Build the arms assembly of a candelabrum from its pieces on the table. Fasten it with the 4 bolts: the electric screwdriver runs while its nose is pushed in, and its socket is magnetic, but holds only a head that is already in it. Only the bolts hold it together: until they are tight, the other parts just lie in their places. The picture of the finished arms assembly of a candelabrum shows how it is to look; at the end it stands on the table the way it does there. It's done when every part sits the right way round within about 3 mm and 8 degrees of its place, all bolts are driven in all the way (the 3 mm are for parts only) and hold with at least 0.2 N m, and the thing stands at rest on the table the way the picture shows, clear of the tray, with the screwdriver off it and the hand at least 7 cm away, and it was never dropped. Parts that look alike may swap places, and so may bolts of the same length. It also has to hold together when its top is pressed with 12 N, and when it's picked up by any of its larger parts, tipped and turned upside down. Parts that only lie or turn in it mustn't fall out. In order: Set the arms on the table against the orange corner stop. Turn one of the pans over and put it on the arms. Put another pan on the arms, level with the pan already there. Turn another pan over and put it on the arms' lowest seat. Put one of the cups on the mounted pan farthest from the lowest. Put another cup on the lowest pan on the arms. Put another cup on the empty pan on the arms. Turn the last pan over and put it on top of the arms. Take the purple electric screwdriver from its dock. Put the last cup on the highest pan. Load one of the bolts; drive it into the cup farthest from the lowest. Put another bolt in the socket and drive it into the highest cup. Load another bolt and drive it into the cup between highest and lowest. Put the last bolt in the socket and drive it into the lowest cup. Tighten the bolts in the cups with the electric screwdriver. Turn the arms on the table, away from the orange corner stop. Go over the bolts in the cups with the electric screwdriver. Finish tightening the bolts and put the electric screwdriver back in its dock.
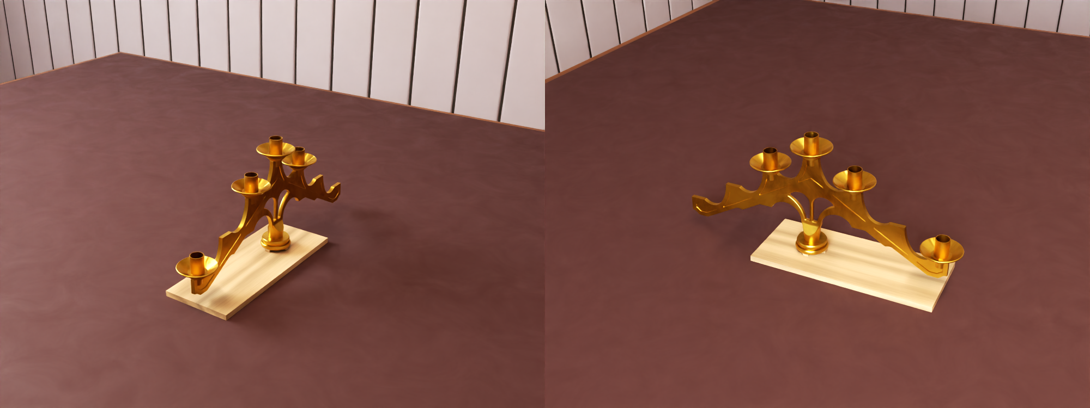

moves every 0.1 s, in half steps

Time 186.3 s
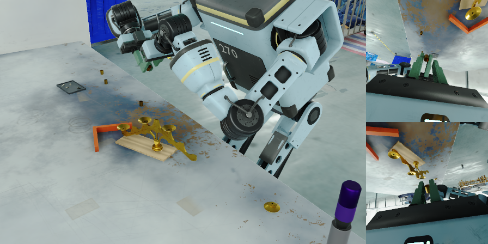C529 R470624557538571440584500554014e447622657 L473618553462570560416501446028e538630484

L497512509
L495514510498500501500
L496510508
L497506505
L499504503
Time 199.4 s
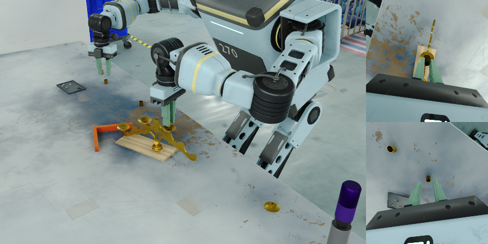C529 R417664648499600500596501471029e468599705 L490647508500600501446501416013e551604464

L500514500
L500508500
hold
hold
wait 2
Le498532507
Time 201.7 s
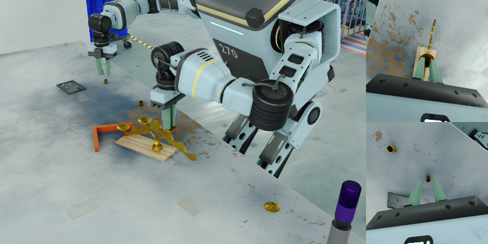C529 R417664648499600500596501471029e468599705 L490649508500600501446501416013e551609465

L498502501
hold
hold
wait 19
L499504498500500500515
L499504498500500500509
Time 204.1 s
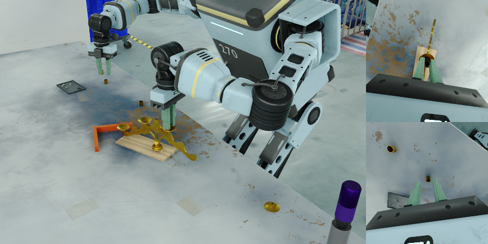C529 R417664648499600500596501471029e468599705 L489649508500600501446501416014e551609465

hold
L500500500
hold
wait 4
Le498520507
hold
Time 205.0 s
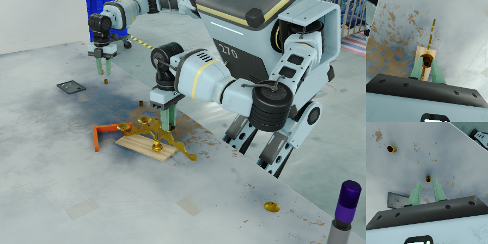C529 R417664648499600500596501471029e468599705 L489650507500600501446501416022e551611465

hold
hold
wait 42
R500502500
R501508497
R501516497
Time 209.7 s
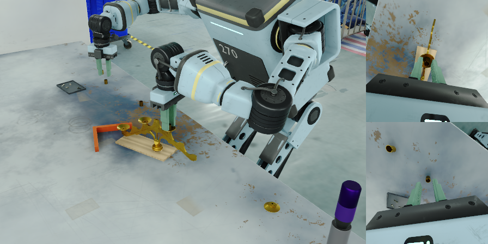C529 R417665648499600500596501471029e468600705 L489650507500600501446501416022e551612465

R503524497
R503526497
R501524497
R501520497
R502512499
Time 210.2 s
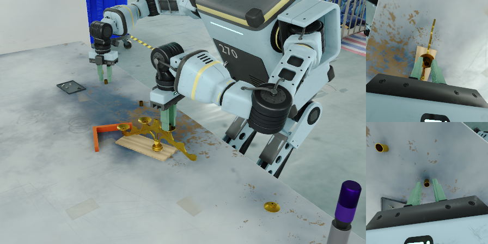C529 R418671647499600500596501471029e467602704 L489650507500600501446501416022e551612465

R500506500
hold
R500500500500500500481
hold
hold
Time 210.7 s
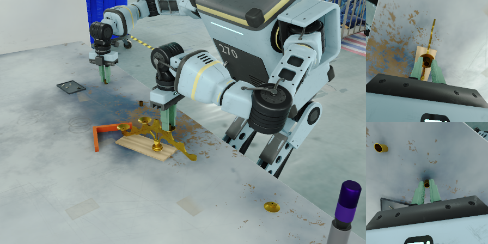C529 R417672647499600500596501471014e467602704 L489650507500600501446501416022e551612465

hold
hold
R500500500500500500495
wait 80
R500498500 L500498500
R500494500 L500490500
R502488499 L501480497500500500533e500476494
R506478492500498500500 L509474491500498500500e509460484
R508472478500494500500 L522474478500496500500e526460477
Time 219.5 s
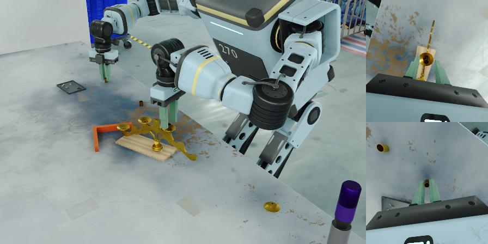C529 R418669647499600500596501471013e468601704 L490646507500600501446501416043e552607464

R511476458500486500500 L543488458500492500500
R518482439500478500500 L558504445502488499500
R522486421500474500500 L570520437502486499500
R525490410500472500500 L573526435500486500500
R523492404500470500500 L573528435500486500500e601496475
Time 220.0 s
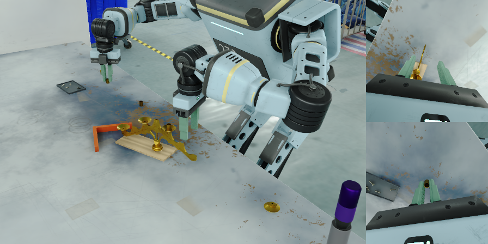C529 R423664629499600500600501491013e462610696 L506648493499600502456501410055e573606456

R520492403500468500500 L573530434499486498500
R522490402500468500500 L576528430499486498500
R525488403500470500500e463530420 L576524430500486500500
R527488403500470500500 L576524430500486500500
R525488405500470500500 L574524431500486500500
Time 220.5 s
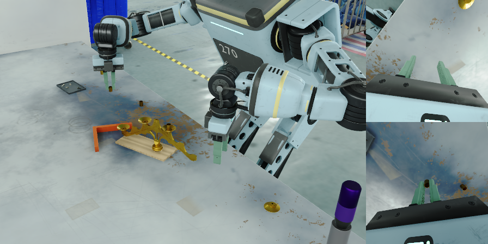C529 R430661602499600500598501521013e452621675 L527655475499600502468501405055e602603454

R525490405500470500500 L574526431500486500500
R525492405500470500500 L575526433500486500500
R524494408500470500500e475494418 L573524434500486500500
R525494410500470500500e475480420 L569522435500486500500
R527492409498470501500 L563524441499486498500
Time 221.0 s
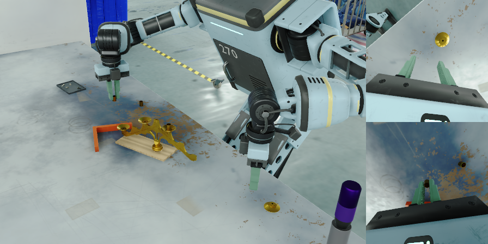C529 R438659576499600500588501548013e446622651 L548662456499600502481501402055e624595460

R530494406497468499500e488482413 L556526448499488498500
R527492403500468500500e489472411 L542520463500492500500
R524488401500470500500 L525510479
R525490403500470500500 L509504491498498501500
R524494408498470501500
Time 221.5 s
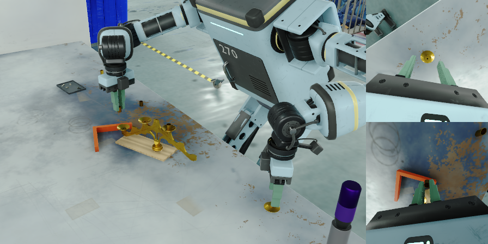C529 R445657552500600500572500569013e445617625 L557666448499600502488501401055e631592463

R522492413498472501500 L500500500
R519492424498476501500e518478429
R514494447498484501500
R506498468498490501500
R502502487500496500500
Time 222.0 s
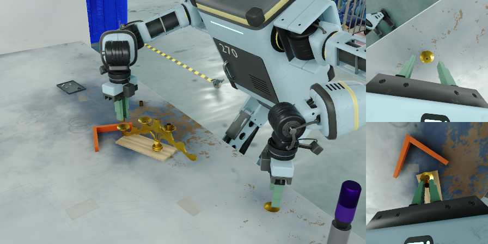C529 R451655532500600499555501584013e450614609 L557667448499600501488501401055e631591463

hold
hold
hold
hold
R500500500
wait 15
R500504500
R501510502
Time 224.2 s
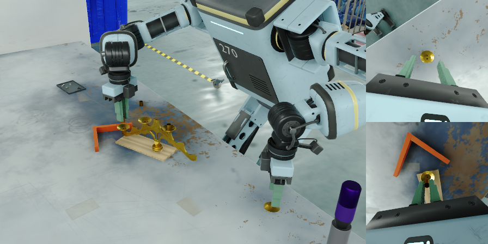C529 R451656532500600499555501584013e450614608 L557666448499600501488501401055e631591463

R501516504
R499522504
R501524502
R501522502
R501516502
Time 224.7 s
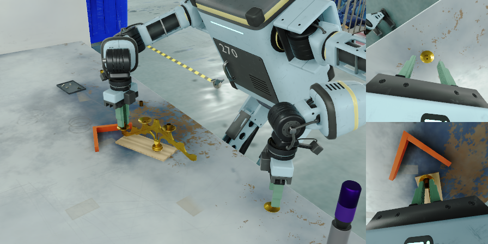C529 R451661532500600499555501584013e451617609 L557666448499600501488501401055e631591463

R500510500
hold
hold
R500502500
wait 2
Re516538492
hold
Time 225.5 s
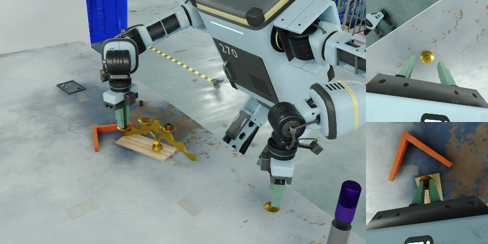C529 R451662532500600499555501584013e452620609 L557667448499600501488501401055e631592463

hold
hold
hold
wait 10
R500502500500500500515
R500502500500500500509
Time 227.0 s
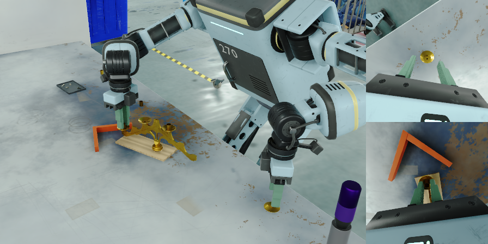C529 R451662533500600499555501584024e453622609 L557666448499600501488501401055e631592463

hold
hold
hold
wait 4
Re509518495
hold
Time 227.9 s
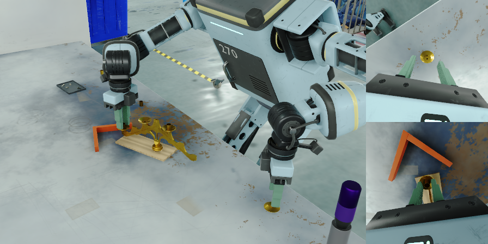C529 R451662532500600499555501584022e454623608 L557666448499600501488501401055e631592463

hold
hold
hold
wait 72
R500496500
R501488502
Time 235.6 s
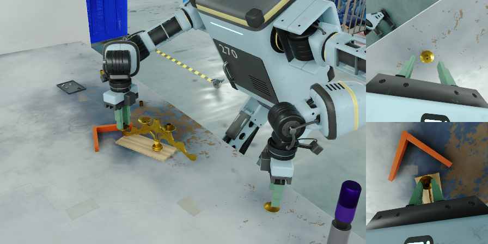C529 R451662532500600499555501584022e454624608 L557666448499600501488501401055e631592463

R503478508500498500506e487478506
R503470522500496500500e478468522
R505474540500492500500e470468542
R509488565500486500500e463466567
R513502584502482499500e465470585
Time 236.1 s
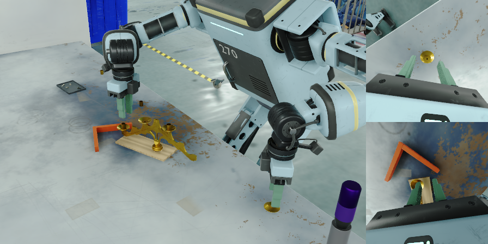C529 R452656544499600499548501588028e447617617 L557666448499600501488501401055e631592463

R515510596501480497500
R519518601501478497500
R518520604499478498500e494506603
R516516604500478500500
R514512605502478499500
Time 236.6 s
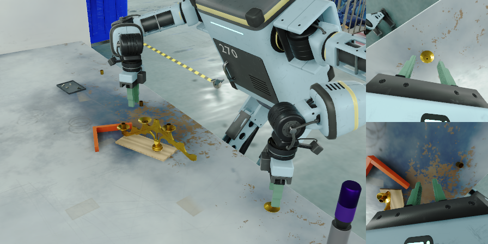C529 R456660569499600499531501595028e443616645 L557666448499600501488501401055e631592463

R515510602501478497500
R518510597501480497500
R516510581500482500500
R510508556500488500500
R505506534502494499500
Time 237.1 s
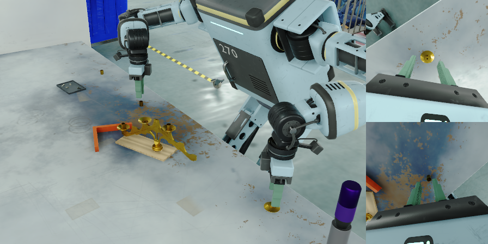C529 R459663593500600499513501599028e447614669 L557666448499600501488501401055e631592463

hold
hold
R500500500
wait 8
R500502500
R500506500
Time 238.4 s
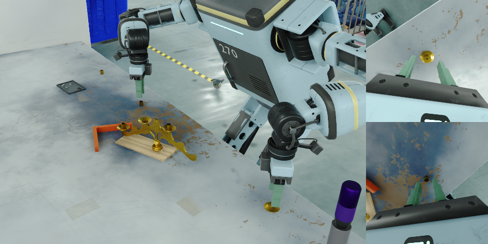C529 R459663594500600499513501599028e448614670 L557666448499600501488501401055e631592463

R502514499
R502524499
R502528499
R500526500
R500522500
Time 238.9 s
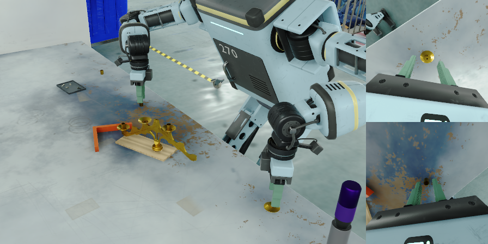C529 R460669594500600500513500599028e448617670 L557666448499600501488501401055e631592463

R500514500
R502508499
hold
R500502500500500500481
hold
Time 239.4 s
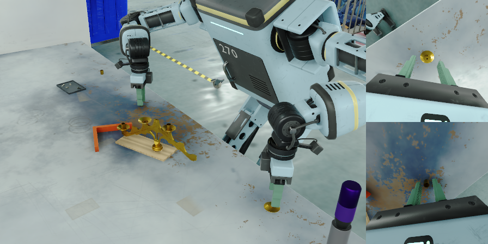C529 R460671593500600499513501599024e449618670 L557666448499600501488501401055e631592463

hold
hold
hold
R500498500500500500495
hold
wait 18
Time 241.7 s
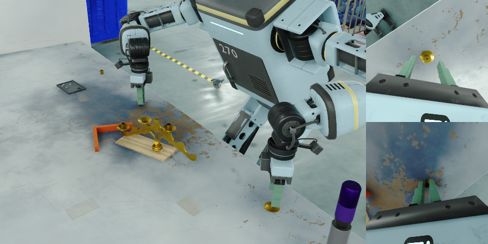C529 R460671594500600500513500599013e449618670 L557666448499600501488501401055e631592463

R500496500
R497490499
R498482494
R500472487500502500500
R504464469500506500500
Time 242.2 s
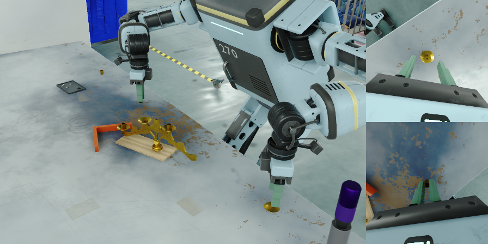C529 R460666591500600499514501599013e448617669 L557666448499600501488501401055e631592463

R505462446500510500500
R506466424500512500500
R508470411500516500500
R510474404500516500500e484494396
R512476403500516500500e485472398
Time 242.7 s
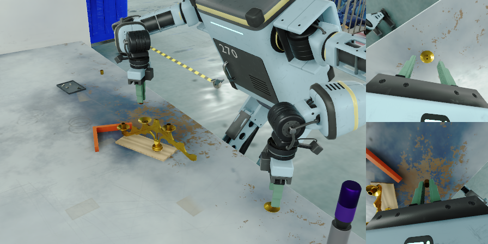C529 R462658572500600500526500597013e444617645 L557666448499600501488501401055e631592463

R513472405498518501500
R515468404498518501500e500474405
R515468406498516501500e503456406
R511468408500516500500
R509468408500516500500
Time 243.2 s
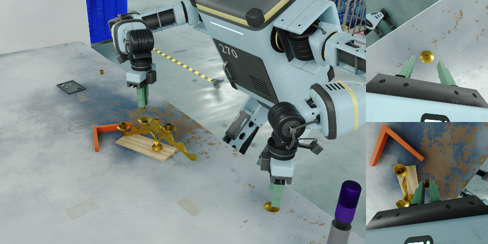C529 R467649543500600500543500590013e444608619 L557666448499600501488501401055e631592463

R509468408498516501500
R506468411498516501500e528470421
R507470420498514501500
R506476437498512501500
R507486458498508501500
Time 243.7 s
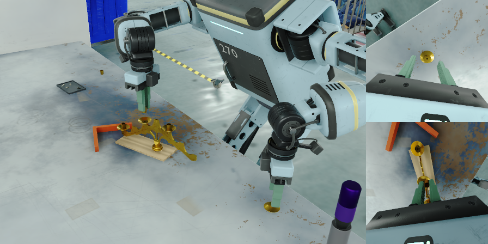C529 R469642523500600500554500584013e453601598 L557667448499600501488501401055e631591463

R503494476
hold
hold
hold
hold
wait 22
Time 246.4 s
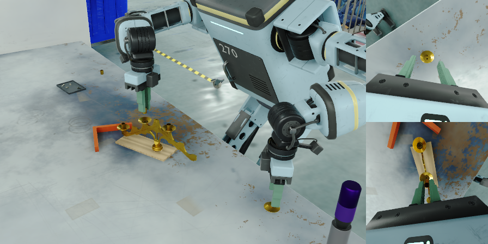C529 R470641521500600499555501584013e454600596 L557666448499600501488501401055e631591463

R502504499
R501510497
R499518498
R499524498
R499526498
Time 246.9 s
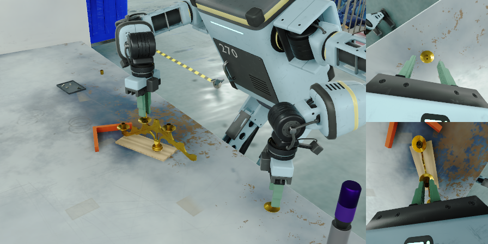C529 R470645520500600499555501584013e455602595 L557666448499600501488501401055e631591463

R500522500
R500516500
R500510500
R500506500
hold
hold
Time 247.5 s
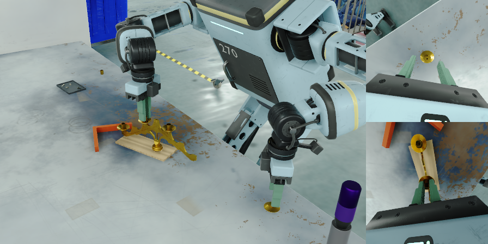C529 R470649520500600499555501584013e455605596 L557666448499600501488501401055e631591463

hold
hold
Re513538494
hold
hold
hold
